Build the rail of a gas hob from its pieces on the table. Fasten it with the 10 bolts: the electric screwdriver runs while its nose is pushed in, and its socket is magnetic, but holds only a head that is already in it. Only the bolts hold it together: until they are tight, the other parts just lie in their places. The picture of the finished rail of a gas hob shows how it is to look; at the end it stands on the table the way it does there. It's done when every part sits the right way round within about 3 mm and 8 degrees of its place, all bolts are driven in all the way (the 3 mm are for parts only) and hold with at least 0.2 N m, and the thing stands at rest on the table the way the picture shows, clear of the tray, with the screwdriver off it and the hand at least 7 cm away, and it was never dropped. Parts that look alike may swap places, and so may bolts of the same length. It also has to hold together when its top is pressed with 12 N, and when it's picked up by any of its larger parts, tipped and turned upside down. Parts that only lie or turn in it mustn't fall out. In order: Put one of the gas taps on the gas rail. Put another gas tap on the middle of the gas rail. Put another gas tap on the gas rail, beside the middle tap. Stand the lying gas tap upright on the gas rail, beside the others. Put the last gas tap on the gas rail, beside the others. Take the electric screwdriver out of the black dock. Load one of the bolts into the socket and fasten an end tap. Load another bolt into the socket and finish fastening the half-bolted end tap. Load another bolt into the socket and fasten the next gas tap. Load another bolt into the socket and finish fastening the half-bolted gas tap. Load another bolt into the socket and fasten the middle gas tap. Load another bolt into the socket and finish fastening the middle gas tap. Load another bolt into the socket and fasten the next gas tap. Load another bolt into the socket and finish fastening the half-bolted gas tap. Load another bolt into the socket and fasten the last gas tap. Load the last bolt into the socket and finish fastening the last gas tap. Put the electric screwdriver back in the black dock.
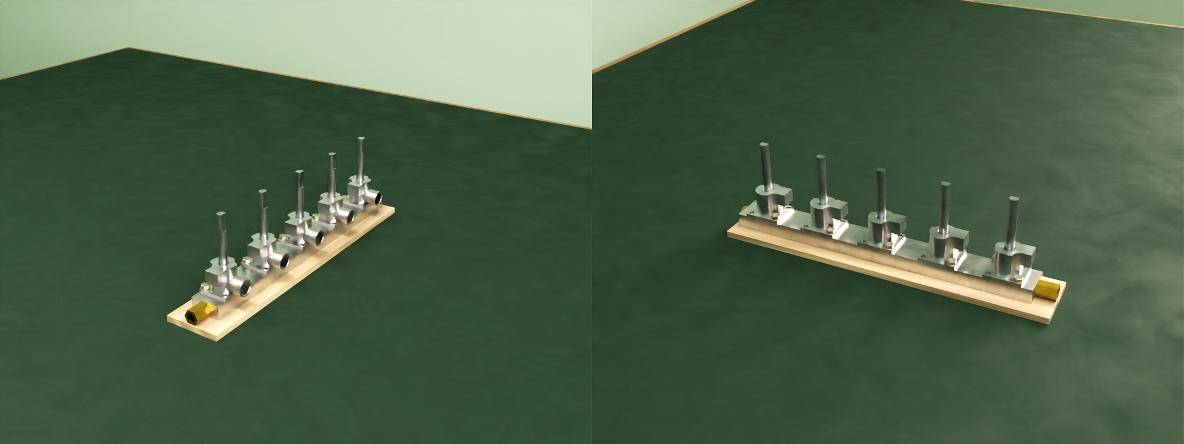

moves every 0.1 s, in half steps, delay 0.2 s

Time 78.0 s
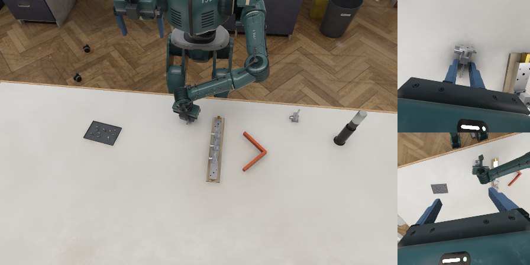C559 R451639428499600503599501487110e395619466 L481757424506598517593500463026e546680428

hold
hold
hold
L500490500
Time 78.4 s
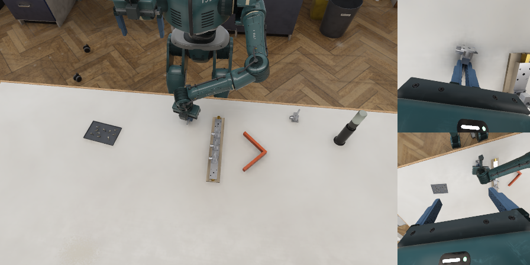C559 R451639428499600503599501487110e395619466 L481757424506598517593500463009e546680428

L500478500
L500466500e504476496
L500458500
L500462500
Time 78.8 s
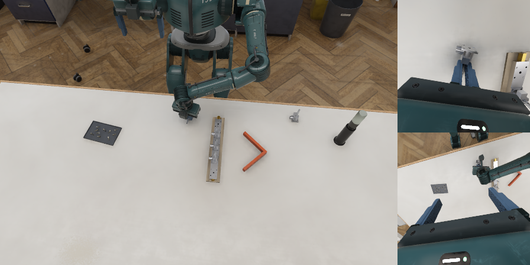C559 R451639428499600503599501487110e395619466 L481754424506598517593500463008e547679428

L500472500
L500484500
hold
hold
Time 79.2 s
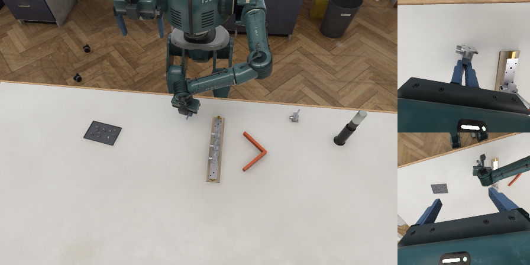C559 R451639428499600503599501487110e395619466 L481747424506598517593500463008e548675427

hold
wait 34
L502500498494498503500
L506500495487496506500
L513498492477496509500
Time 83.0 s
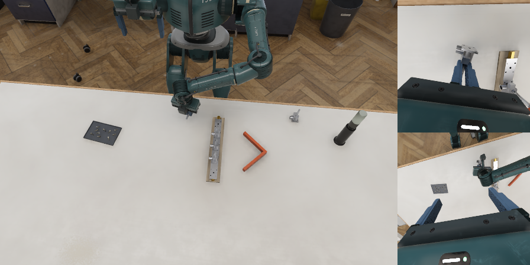C559 R451639428499600503599501487110e395619466 L481746424506598517593500464008e548674427

L519498490471494511500
L521496490469494514500
L521494490468494516500
L521494490465494514500
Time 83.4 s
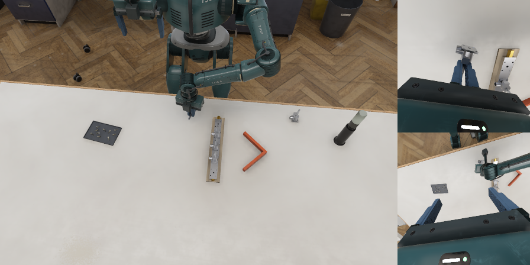C559 R451639428500600503599501487110e395619466 L484746422499600499594501467008e554672427

L521496490467494512500
L521494488467494512500
L521492488467494512500e527498507
L521492490465492512500
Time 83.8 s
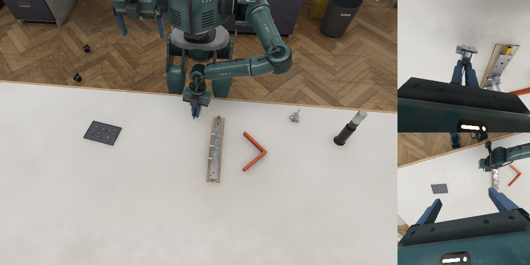C559 R451639428500600503599501487110e395619466 L489745420489596473596502471008e564671429

L521492490465492510500
L521492492465494510500
L521492492465494510500
L523490489465494510500
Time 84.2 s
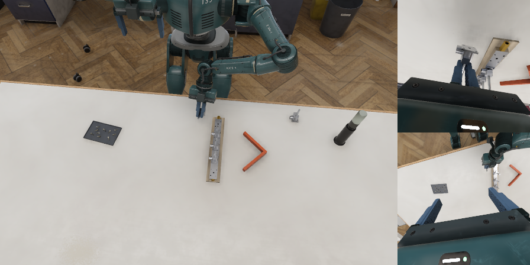C559 R451639428499600503599501487110e396620466 L494743418484584448597503476008e570672431

L523488491465494510500
L523488491465494508500
L523490491465492508500
L525490491465492508500
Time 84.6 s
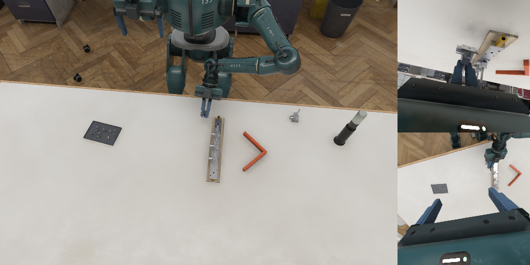C559 R451639428499600503599501487110e396620466 L499741416481566428598505479008e574676433

L523488493465494508500
L523488493465494508500e510538517
L523488493464494506500e519552528
L526488495462494506500e524558535
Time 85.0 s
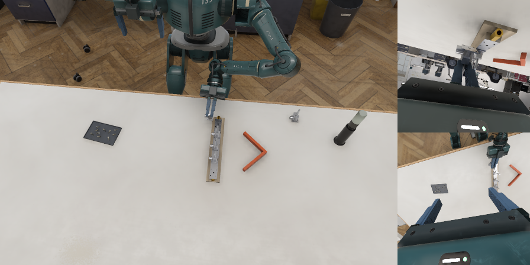C559 R451639428499600503599501487110e396620466 L504739415482544412598505483008e575683435

L526488495462494506500e524556537
L524486495464494504500e520550536
L524488495466494504500e514542531
L518500498472494503500e509538529
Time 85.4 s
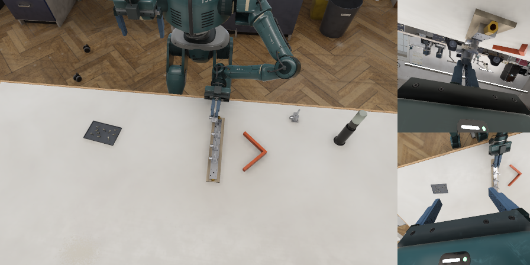C559 R451639428499600503599501487110e395619466 L510736414486514402599505486008e581697443

L512518501482496502500e505536530
L506526499490498501500e503530524
L502526500
L500518500
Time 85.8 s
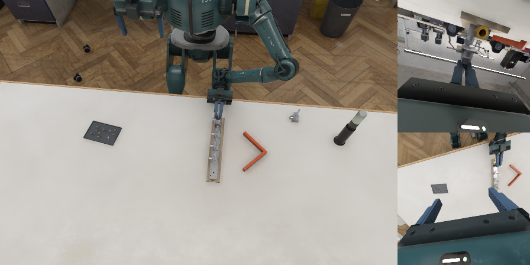C559 R451639428499600503599501487110e395619466 L513738413489500401599504489008e582703448

Le503506506
hold
hold
hold
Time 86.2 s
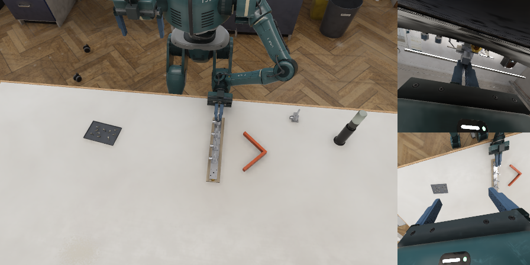C559 R451639428499600503599501487110e395619466 L513741413489499401599505489008e582706450

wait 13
L500500500500498502500
L500502498500494502500e497514510
L500502498502492502500
L500502502502492502500e497518512
